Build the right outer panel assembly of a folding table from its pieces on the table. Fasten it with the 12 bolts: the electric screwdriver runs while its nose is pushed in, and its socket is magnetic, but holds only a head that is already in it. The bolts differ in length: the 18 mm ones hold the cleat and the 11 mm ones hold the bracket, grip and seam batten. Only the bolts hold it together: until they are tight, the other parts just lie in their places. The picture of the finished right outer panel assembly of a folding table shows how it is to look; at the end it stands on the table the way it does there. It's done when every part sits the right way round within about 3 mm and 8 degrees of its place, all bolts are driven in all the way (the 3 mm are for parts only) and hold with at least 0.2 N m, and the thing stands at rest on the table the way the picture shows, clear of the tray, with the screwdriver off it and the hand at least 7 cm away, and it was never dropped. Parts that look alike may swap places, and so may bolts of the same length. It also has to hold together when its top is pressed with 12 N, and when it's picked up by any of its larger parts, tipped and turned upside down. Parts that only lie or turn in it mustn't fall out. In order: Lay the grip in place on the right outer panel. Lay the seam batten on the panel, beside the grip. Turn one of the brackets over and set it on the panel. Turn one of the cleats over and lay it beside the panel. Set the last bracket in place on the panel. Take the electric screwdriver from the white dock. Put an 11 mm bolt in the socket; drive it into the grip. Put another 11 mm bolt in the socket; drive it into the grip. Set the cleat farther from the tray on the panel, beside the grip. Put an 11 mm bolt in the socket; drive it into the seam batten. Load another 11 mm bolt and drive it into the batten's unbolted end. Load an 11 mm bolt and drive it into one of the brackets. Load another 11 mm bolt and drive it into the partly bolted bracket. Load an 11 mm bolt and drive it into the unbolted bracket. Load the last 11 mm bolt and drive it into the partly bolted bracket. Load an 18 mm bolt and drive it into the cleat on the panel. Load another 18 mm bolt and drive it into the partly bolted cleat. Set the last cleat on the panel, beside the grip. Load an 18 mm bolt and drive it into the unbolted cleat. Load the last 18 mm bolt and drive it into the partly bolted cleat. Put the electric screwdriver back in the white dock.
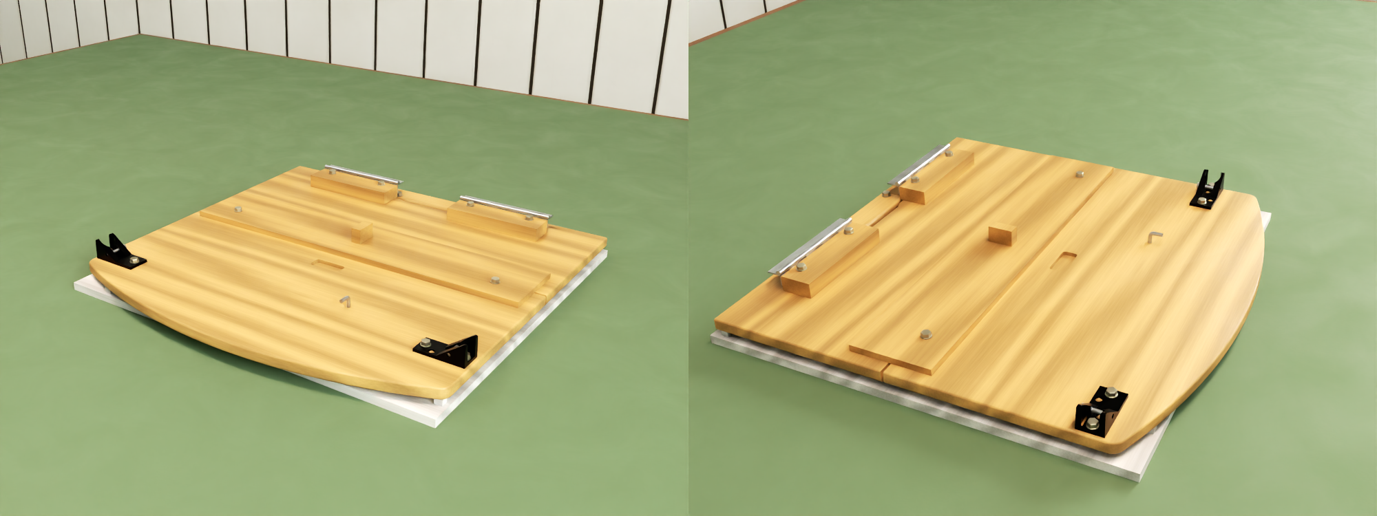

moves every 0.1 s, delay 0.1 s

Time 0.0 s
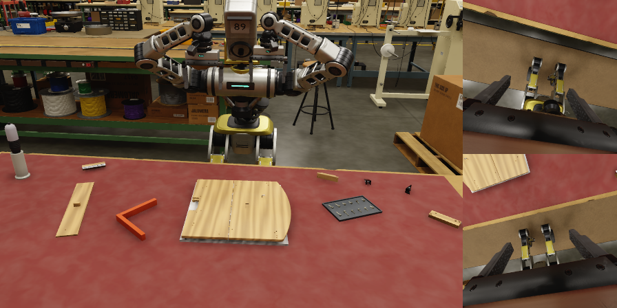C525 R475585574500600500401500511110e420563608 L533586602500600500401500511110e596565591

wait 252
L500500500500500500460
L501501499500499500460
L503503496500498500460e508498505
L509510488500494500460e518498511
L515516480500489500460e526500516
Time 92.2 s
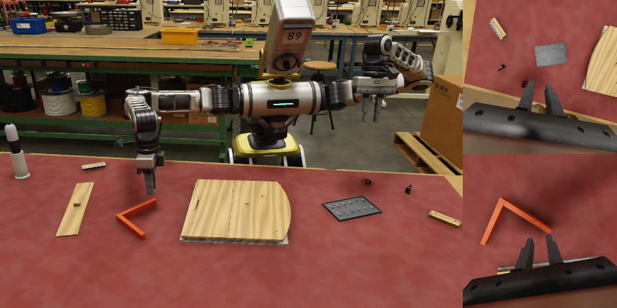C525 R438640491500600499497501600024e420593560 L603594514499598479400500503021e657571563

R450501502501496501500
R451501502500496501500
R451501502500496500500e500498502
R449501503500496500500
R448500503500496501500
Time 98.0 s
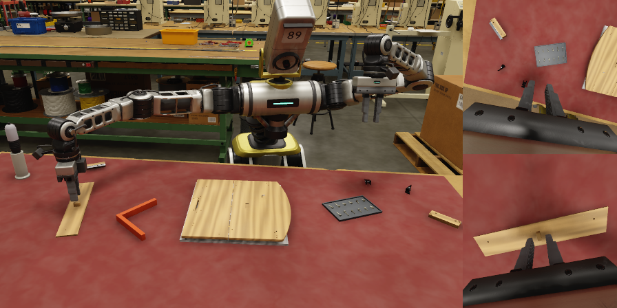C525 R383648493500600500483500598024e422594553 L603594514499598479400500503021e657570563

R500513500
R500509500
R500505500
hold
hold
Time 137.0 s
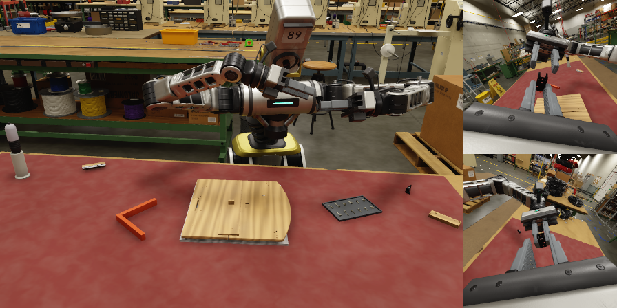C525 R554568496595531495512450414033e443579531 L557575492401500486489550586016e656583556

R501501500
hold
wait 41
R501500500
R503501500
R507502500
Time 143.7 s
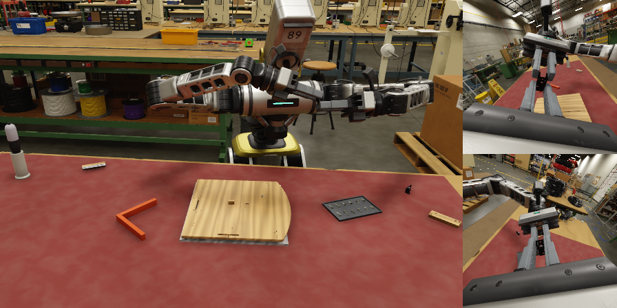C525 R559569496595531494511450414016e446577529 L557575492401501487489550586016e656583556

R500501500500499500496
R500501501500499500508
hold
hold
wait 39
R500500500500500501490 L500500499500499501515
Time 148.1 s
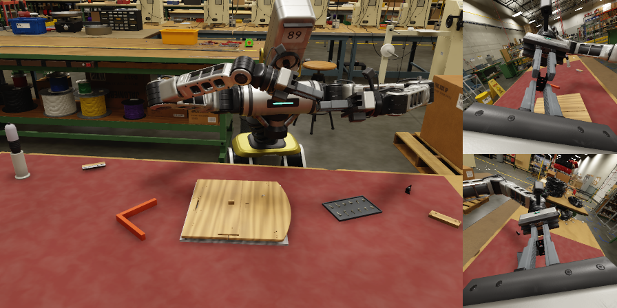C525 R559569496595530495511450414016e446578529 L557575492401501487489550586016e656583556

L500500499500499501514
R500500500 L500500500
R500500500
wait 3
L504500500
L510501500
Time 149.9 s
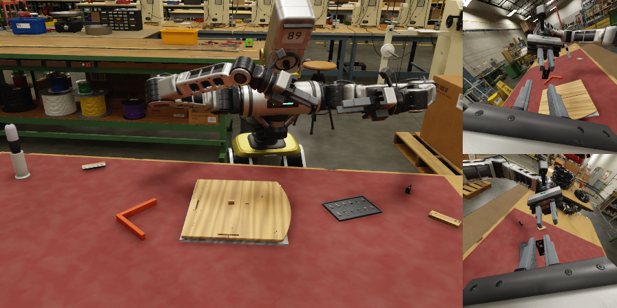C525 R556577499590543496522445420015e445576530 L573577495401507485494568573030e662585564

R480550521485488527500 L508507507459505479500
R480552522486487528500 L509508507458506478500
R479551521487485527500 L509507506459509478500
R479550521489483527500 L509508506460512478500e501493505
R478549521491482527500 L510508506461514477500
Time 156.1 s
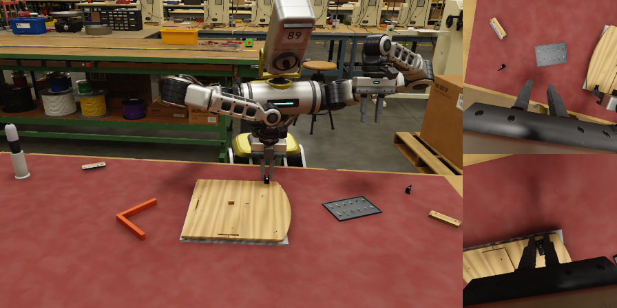C525 R529647525499600500600501495015e460574522 L603594514500598479400500503030e657570564

R500505499
R501503500
R500502500
hold
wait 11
R500500500499500500515
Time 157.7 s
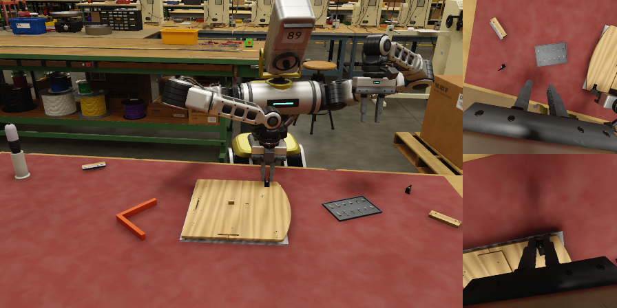C525 R529650525499600500600501495015e460575522 L603594514500598479400500503030e657570564

R500500500499500500510
hold
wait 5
R500499500
R500495500
R501490500
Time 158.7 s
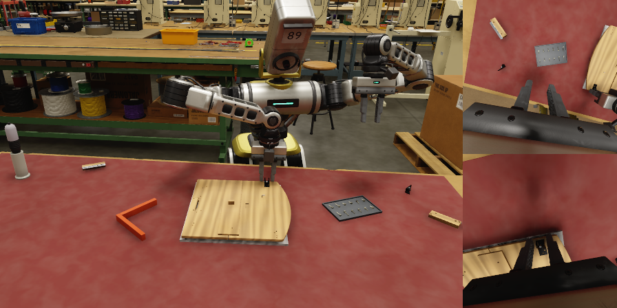C525 R529649525499600499600501495025e460575522 L603594514500598479400500503030e657570564

R501483500
R501480500
R500482501
R500487501
R499494500
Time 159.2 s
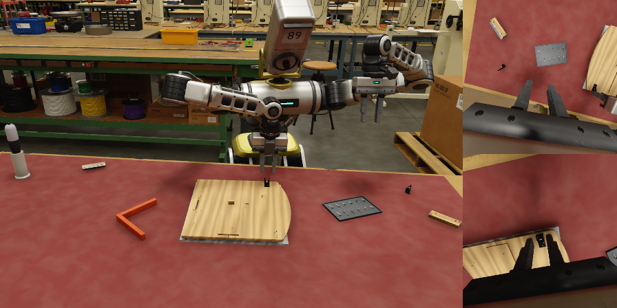C525 R529641525499600499600501495025e459571523 L603594514500598479400500503030e657570564

R500498500
hold
hold
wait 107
L500500499500500500508
L501501499
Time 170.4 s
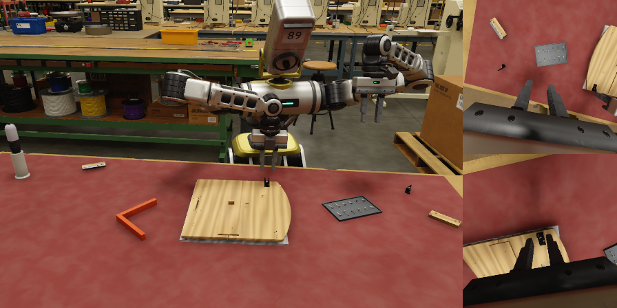C525 R529640525499600499600501495025e459571524 L603594514500598479400500503030e657570564

L505505496501498500500
L512512490503494500500
L520519483504491500500
L529526476505487500500
L534531472505484500500
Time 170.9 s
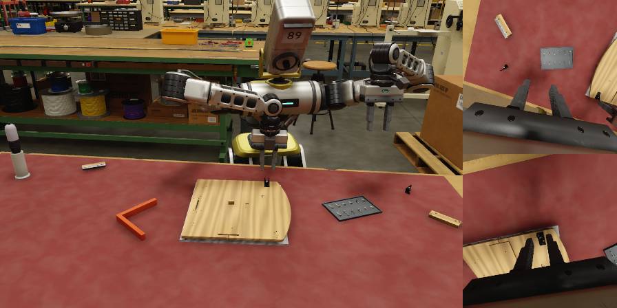C525 R529640525499600499600501495025e459571524 L609600509501599484400500493038e658573563

L534533471505484500500
L532532472505484499500
L532532473505485499500e496508490
L532532473505485499500
L532530472505484498500
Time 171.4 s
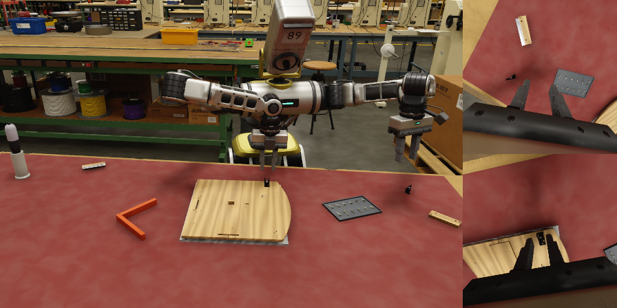C525 R529640525499600499600501495025e459571524 L628618494505600495407503465038e658580560

L531530471504484497500
L530530472504485497500
L531531474504485497500
L531532475504485497500
L528531478503487497500
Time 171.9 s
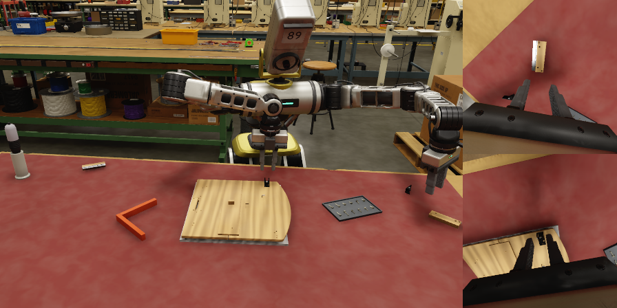C525 R529640525499600499600501495025e459571524 L645635480509599507421511440038e651585549

L518528485502492497500
L508522492500496498500
L502512497
L500505499
hold
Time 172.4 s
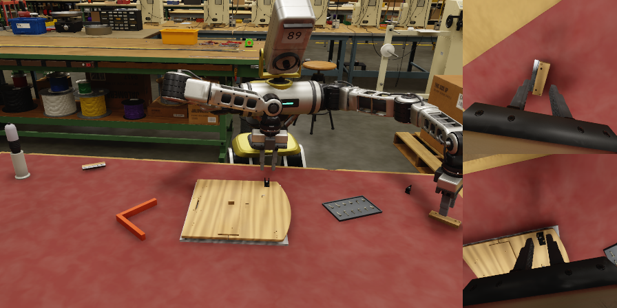C525 R529640525499600499600501495025e459571524 L652646475511599510429515432038e643592541

hold
hold
hold
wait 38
L500502500
L501506500
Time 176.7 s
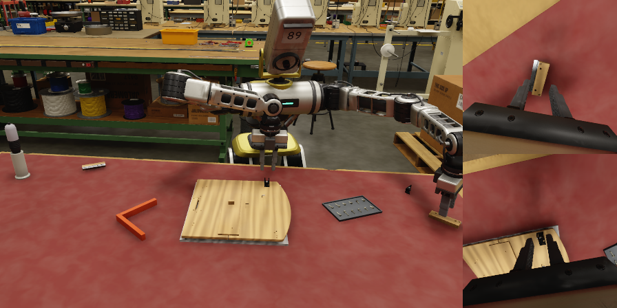C525 R529640525499600499600501495025e459571524 L652646475511599510428515432038e643592541

L502512500501499500500
L503515501
L502515501
L502512501
L501508501
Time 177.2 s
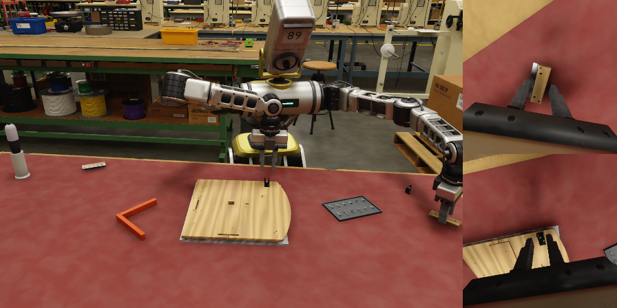C525 R529640525499600499600501495025e459571524 L653653475511599511429515431038e643595541

hold
L500502500
L500501500500500500497
L500500500500500500496
L500500500
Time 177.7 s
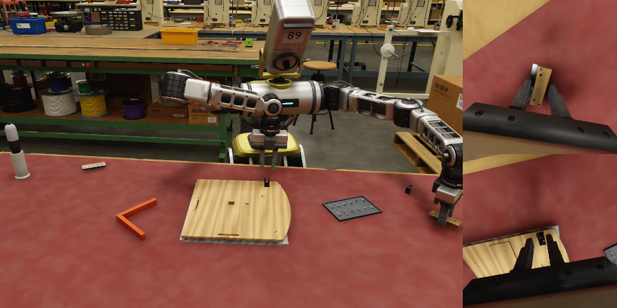C525 R529640525499600499600501495025e459571524 L653654475511599511429515431034e643596541

L500500500500500500497
hold
L500500500500500500497
hold
L500500500500500500497
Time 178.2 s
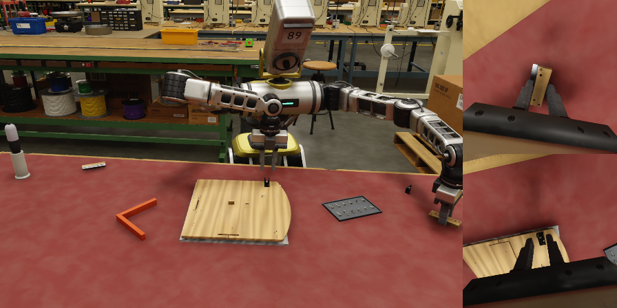C525 R529640525499600499600501495025e459571524 L653654475511599511429515431028e643596541

hold
L500500500500501500497
hold
L500500500500500500497
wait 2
L500500500500500500496
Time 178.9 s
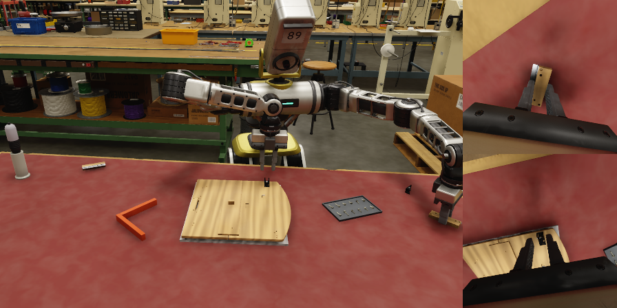C525 R529640525499600499600501495025e459571524 L653654475511599511429515432022e644596541

L500500500500500500508
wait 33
R500500500500500500540 L500500500500500500490
R500500499501500499540 L500499500
R501498497501500498540 L500498500
R502492488501502490537 L500490500
R505484476503504480500e466513514 L500480499
R506476467506506471500 L496470499500499501500
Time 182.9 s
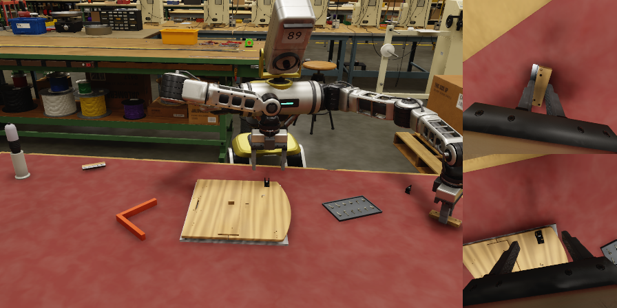C525 R530638523506600500600494494096e456572525 L653653475511599511429515432022e644595541

R508469460507507466500 L492465500500497502500
R508466457508507463500 L480466501499491509500
R509463457509507461500 L464470501498484517500
R508462457510507461500 L453475502499478522500
R506462457511506462500 L447478503501476525500
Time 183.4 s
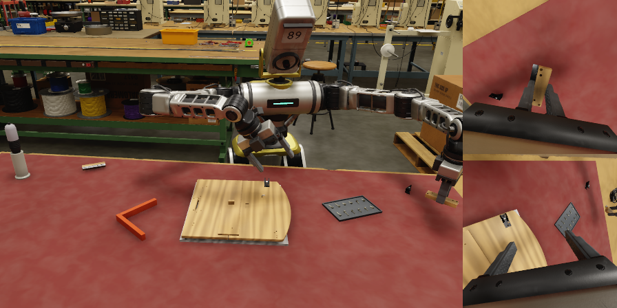C525 R535621502564576510576439477096e438587533 L644636475496600509437505422022e643589542

R505461456512504462500 L445478503503476527500
R504459454512503461500 L444477502504476528500
R504464460511502466500 L442476501507476529500e511507508
R503472470509501473500 L441474501510476530500
R502482483506500483500 L442473502512478530500
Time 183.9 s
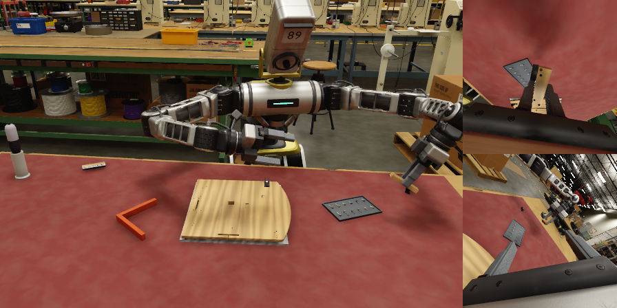C525 R537601479598516514521413456096e441602529 L614623476448585501480489403022e648591546

R501492492503500492500 L445472502513480530500
L445472502515482531500
L443472501517484532500
L443472501519487532500e500519500
R502500501e500498500 L447472502519489532500
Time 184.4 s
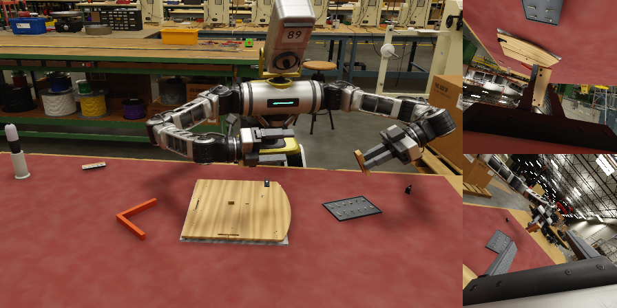C525 R537596474599500514507413451096e445606526 L584608476411546492516514402022e652599548

R507499501 L454475502518492529500
R515499502 L461479501515494525500
R523502503 L472488500511496517500
R529500504 L486494501505498509500
R530499504 L496497501
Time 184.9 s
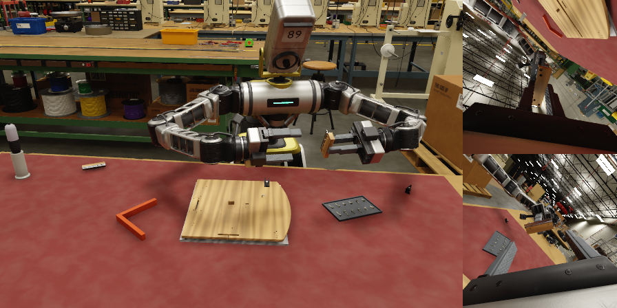C525 R543596474599500514507413451096e447605525 L561596476401503486513549414022e649608547

R527499502 L499500500500500501500
R518500501
R509500501
hold
hold
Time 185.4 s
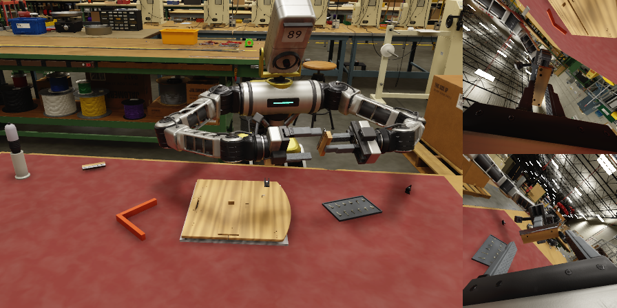C525 R555596476599500514507413451096e452605521 L560596477401500486512550414022e649609546

hold
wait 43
R502500501
R503500501
R506500501
R509501501
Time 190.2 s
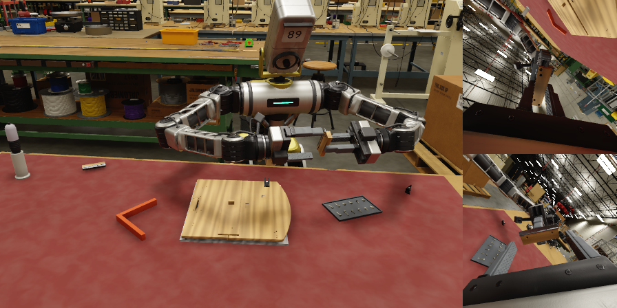C525 R556596476599500514507413451096e453605521 L560596477401500486512550414022e649609547

R511501501500501500500
R511500501
R509500502
R506500501
R502500500
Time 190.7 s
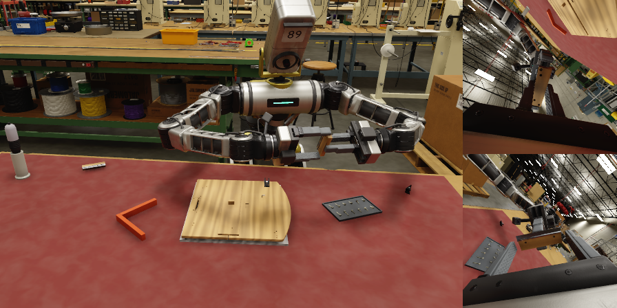C525 R561596477599500513506413451096e455606520 L560596477401500486512550414022e649609547

hold
R500500500500500500497
R500500500500500500496
hold
R500500500500500500497
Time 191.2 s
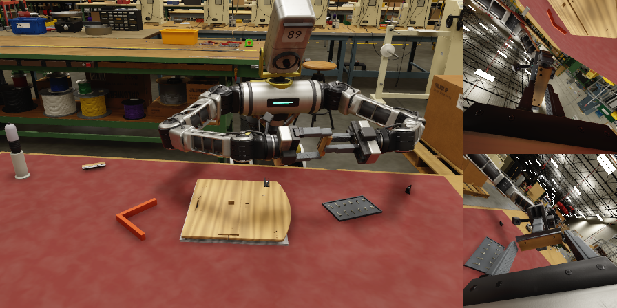C525 R561596477599500513506413451092e456606520 L560596477401500486512550414022e649609547

hold
R500500500500500500497
hold
R500500500500500500497
hold
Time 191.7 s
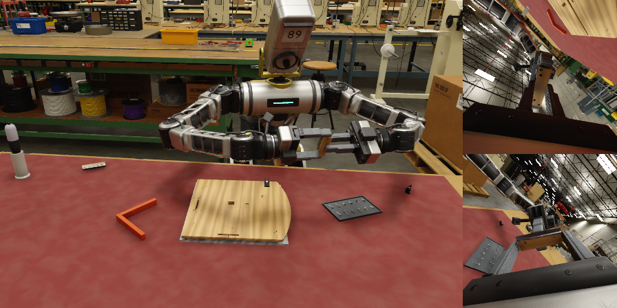C525 R561596477599500513506413451083e456606520 L560596477401500486512550414022e649609547

R500500500500500500497
hold
R500500500500500500497
hold
hold
R500500500500500500496
R500500500500500500508
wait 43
R500500500500500500490 L500500500500500500515
L500500500500500500514
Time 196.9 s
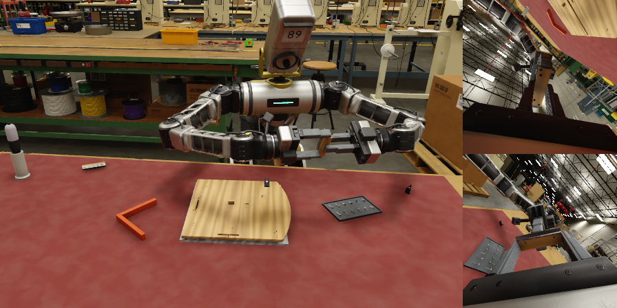C525 R561596477599500513506413451079e456606520 L560596477401500486512550414022e649609547

hold
hold
hold
hold
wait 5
L503500501
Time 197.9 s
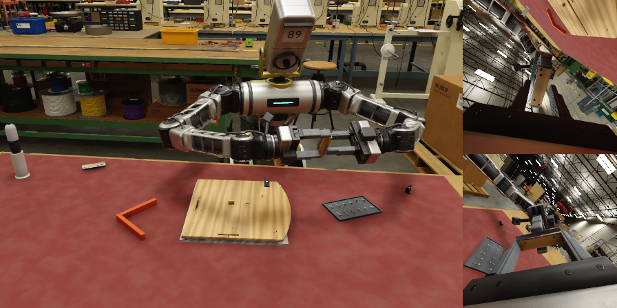C525 R561596477599500513506413451079e456606520 L560596477401500486512550414036e649609546

L508500501
L516500502
L525500504
L527500504
L523500503
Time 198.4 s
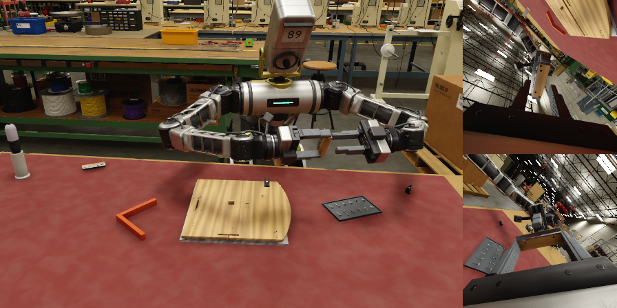C525 R561596477599500513506413451079e456606520 L568596478401500486512550414036e652609550

R499500500500500501500 L514500502
R497500501500500502500 L507499502498500499500
R491500506499499509500 L504499504492500494500
R481501511498499518500 L505500508484499487500
R471500517497500527500 L509500514476500480500
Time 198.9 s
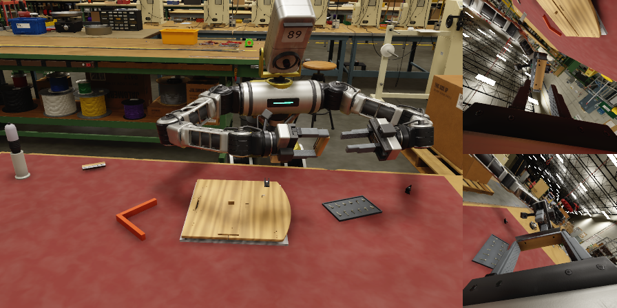C525 R558596478599509514515414452079e454603520 L574596480401505485515542411036e655608553

R462502522496500534500 L512500517470502474500
R458503524496501538500 L514500519467505471500
R456503524496501540500e492451521 L515501520467508470500
R456501523497500539500 L515502520469511470500e507478511
R457499521497500538500 L514502519471514469500
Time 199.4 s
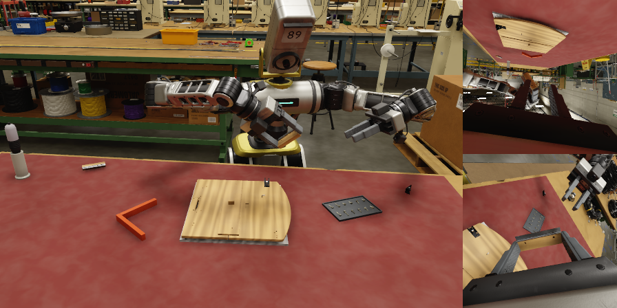C525 R537597490573568509565437457079e444578530 L581596490412544479512478403036e661598560

R456498521496500538500 L515500518472518468500
R455496521496500538500 L518500519473522466500
R458495519497500536500 L519499519475524466500
R465496517497500531500e511475510 L518499518479525467500
R476497512498500521500 L518499518483527468500
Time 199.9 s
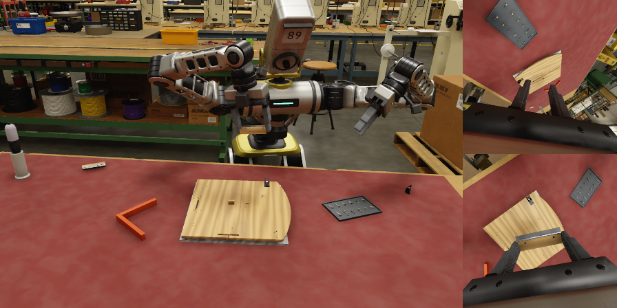C525 R514595500515599502590487459079e447561537 L590596500443579476453445431036e662588562

R488497507499500511500 L517498519486529468500
R496499502 L517498520489530468500e492481497
L517498520493531468500
L516497518496529471500e493479500
L513498514498524476500e495475506
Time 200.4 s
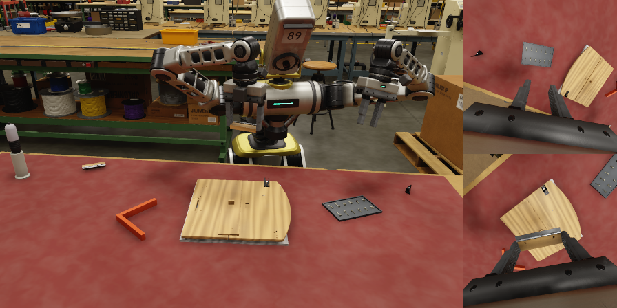C525 R509594503500600500591500459079e449557540 L599595511484596478404480482036e658579561

L509498510499517484500e497479509
L505499505500509492500
L502500502e499494503
hold
L500499500500500500500
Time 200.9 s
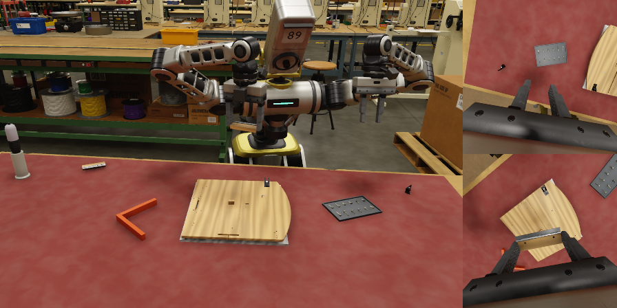C525 R509594503500600500591500459079e449557539 L603594514499598479400500504036e657570564

L500500500
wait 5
B499500503
R504500499500499501500 L504500502500499500500 B497500515
R512500497500496501500 L511500507500496500500 B493500532
R522499495500494500500 L519500513500494500500 B490500549
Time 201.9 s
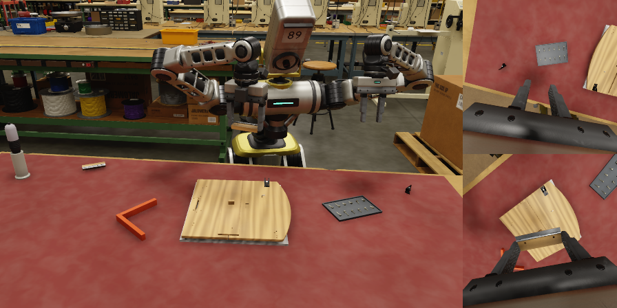C525 R511595502500600500592500461079e451556538 L605594516500598479400500501036e658570567

R525499495500494500500 L520499516500494500500 B487499558
R520500497500495500500 L515499514500495500500 B487499560
R510500499 L507500508 B488499554
R499500500 L499500500 B492500541
R487501500500503500500 L491500490501503500500 B495500523
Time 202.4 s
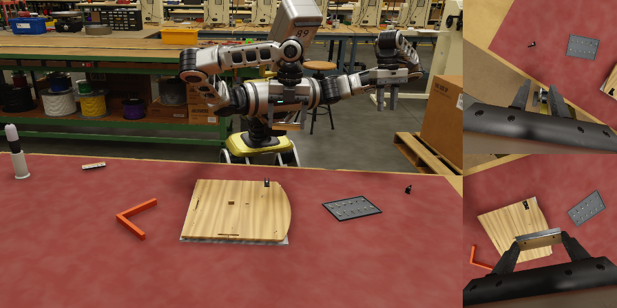C525 R541594504500600500599500489079e474555525 L627594544506598480404500473036e665573604

R477501499500506500500 L485500482500506500500
R474500499500507500500 L483500480500507500500
R480499500500505500500 L487500485500505500500
R490500501 L494500492
R497500501500501500500 L498500497500501500500
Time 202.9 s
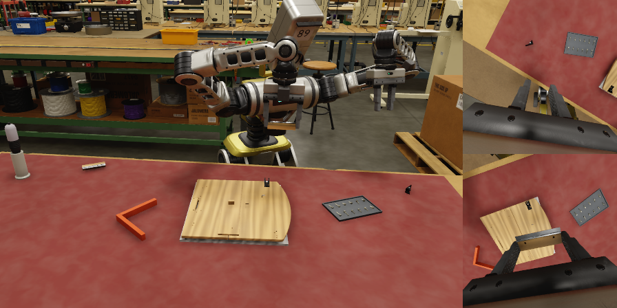C525 R535594505500600500599500485079e468557525 L623594541505598480403500477036e662571602

hold
R500500500
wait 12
R500501499500501500500
R502504497500502500500
R506513488500508500500
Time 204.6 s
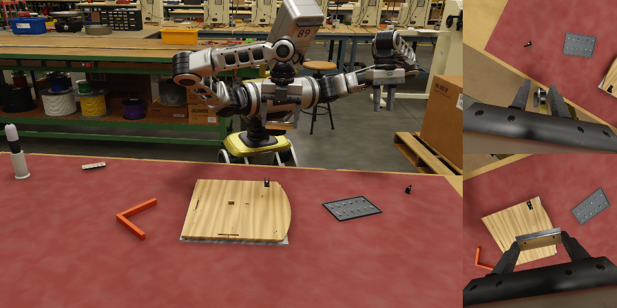C525 R534595505500600500599500483079e467557525 L622594541504598480403500478036e662571602

R511522478500514500500
R514530470500518500500
R517536467500521500500
R519539465499523500500
R520540463499524500500
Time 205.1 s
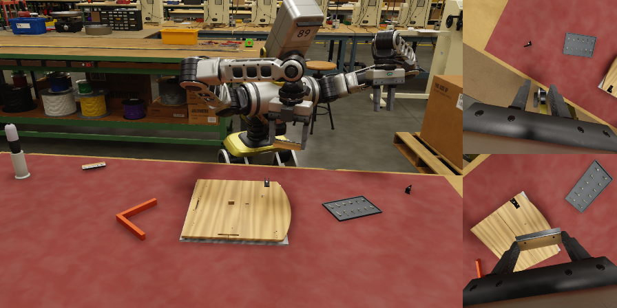C525 R540607493500600501591501458079e474561520 L622594541504598480403500478036e662571602

R519538464499524499500
R519537464499523499500
R520537463499523500500
R520540464500523500500
R516540470500520500500
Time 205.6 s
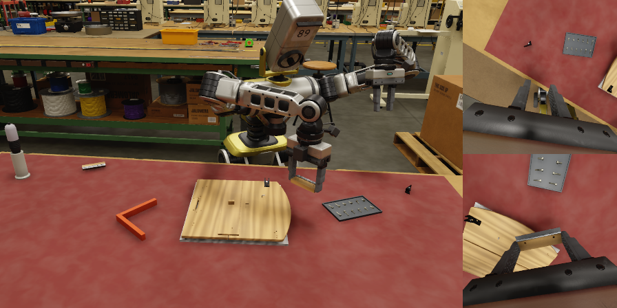C525 R551628474500600500564500423079e490570512 L622594541505598480403500478036e662571602

R511538477499515500500
R506536486499508499500
R503534493499503499500e507514497
R501527498
R501518501
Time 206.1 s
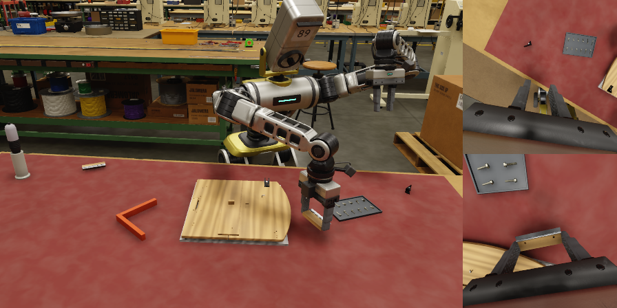C525 R556649463500600500545500411079e502581509 L622594540504598480403500478036e662571602

R500512501
R500507500
R500503500
R501502500
hold
